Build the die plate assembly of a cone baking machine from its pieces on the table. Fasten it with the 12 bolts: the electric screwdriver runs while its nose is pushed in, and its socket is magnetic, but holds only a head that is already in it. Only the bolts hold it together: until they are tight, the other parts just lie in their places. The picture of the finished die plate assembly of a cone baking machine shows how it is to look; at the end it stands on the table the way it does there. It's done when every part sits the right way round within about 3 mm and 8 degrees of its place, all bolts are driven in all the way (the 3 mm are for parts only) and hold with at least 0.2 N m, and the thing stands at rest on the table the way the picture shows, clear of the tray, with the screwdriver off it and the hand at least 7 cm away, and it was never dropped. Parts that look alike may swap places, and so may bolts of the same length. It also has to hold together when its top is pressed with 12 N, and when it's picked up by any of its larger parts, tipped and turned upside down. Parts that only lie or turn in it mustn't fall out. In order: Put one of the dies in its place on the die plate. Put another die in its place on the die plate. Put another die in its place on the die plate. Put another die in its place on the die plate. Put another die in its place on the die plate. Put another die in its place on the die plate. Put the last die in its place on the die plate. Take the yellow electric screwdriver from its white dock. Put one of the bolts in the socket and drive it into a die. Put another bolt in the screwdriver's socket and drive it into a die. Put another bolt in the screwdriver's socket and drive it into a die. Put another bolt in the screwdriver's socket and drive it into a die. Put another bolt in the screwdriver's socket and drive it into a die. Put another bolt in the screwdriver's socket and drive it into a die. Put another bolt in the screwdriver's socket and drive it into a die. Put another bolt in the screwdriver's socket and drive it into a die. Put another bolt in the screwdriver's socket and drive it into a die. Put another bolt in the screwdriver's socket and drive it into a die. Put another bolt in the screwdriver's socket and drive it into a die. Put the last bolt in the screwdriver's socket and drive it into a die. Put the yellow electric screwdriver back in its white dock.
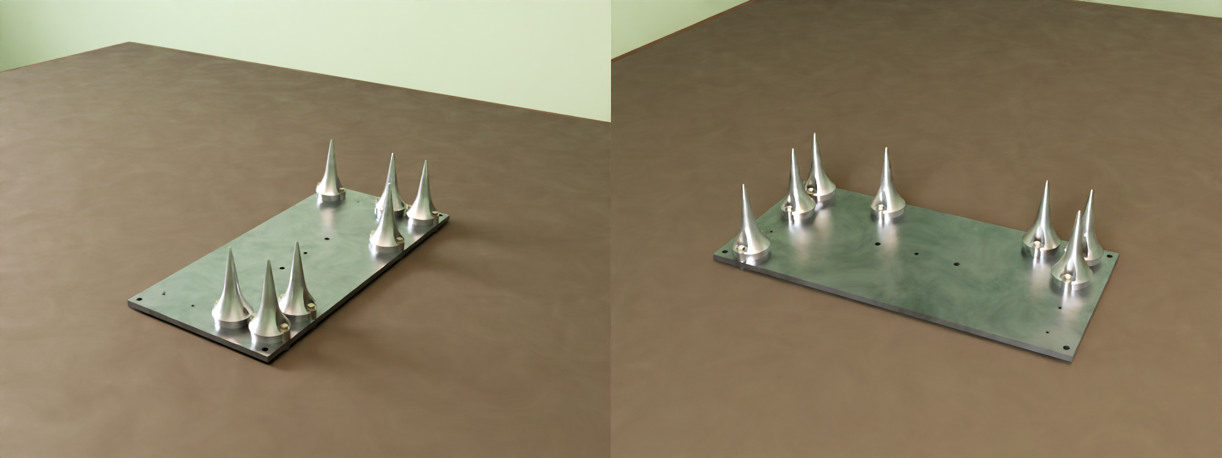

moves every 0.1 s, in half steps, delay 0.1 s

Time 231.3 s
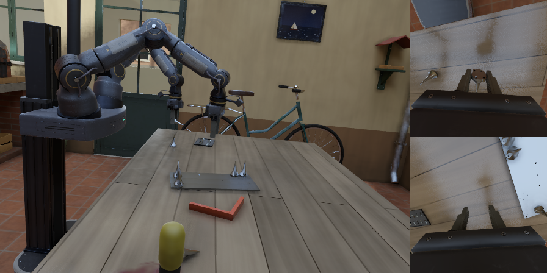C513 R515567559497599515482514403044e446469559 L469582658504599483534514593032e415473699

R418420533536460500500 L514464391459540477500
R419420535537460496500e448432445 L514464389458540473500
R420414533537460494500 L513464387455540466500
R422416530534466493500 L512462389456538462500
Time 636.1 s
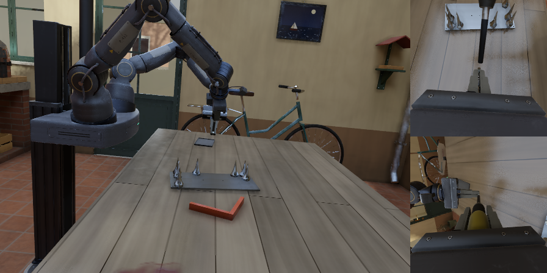C513 R519550558502571570514569429035e460460493 L519576582499579439400500502002e471482658

R497508508 L498496500
R499506506
R499506508
R500508512
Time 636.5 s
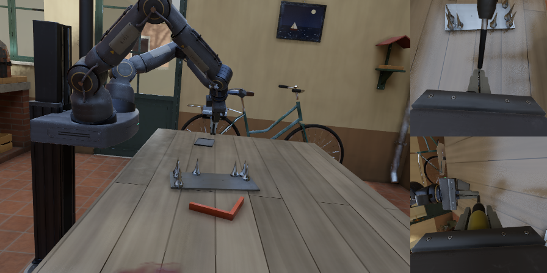C513 R519552560502571570514569429035e462461494 L519576582499580439400500502002e470482658

R498508514
R498506514
R496504512
hold
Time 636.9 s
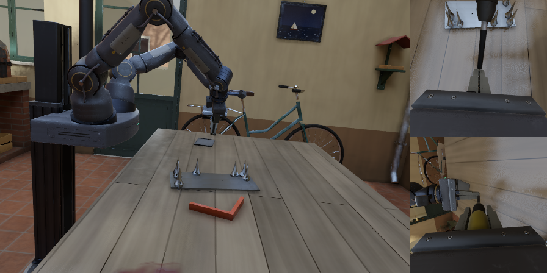C513 R519553561502571570514569429035e462462494 L519576583499580440400500502002e470482658

R495502505
R496498499
R497494493
R497496493
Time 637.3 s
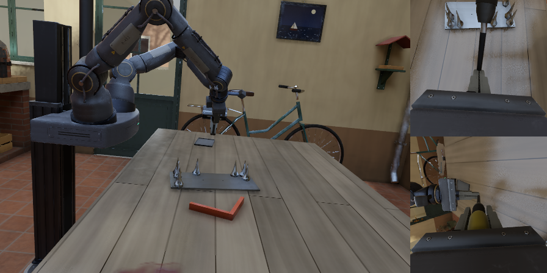C513 R519553561502571570514569429035e462461494 L519576582499580440400500502001e470482658

hold
hold
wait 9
L498498498500500500514
L498498498500500500508
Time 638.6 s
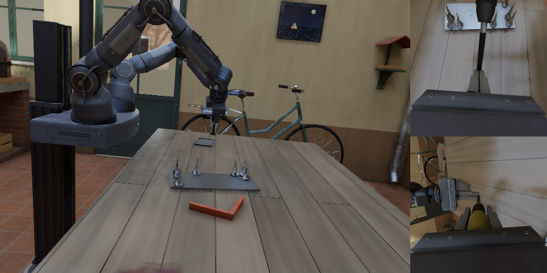C513 R519553560502571570514569429035e462461494 L519576582499580439400500502001e471482658

hold
hold
hold
R502488490500500498500 L497486508
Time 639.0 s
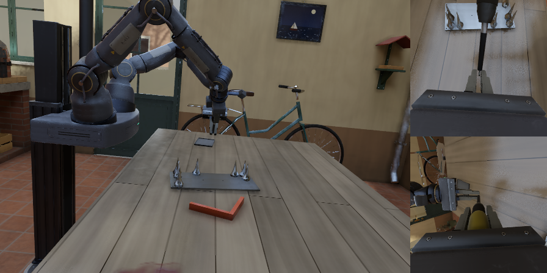C513 R519553560502571570514569429035e462461494 L519576582499580440400500502008e471482658

R505472472498500498500 L496464524500500500540
R518460450488500498500 L489452543505510493540e466472521
R537458437478500500500 L479454555513528480540
R551462439465500500500 L470462560521544471535
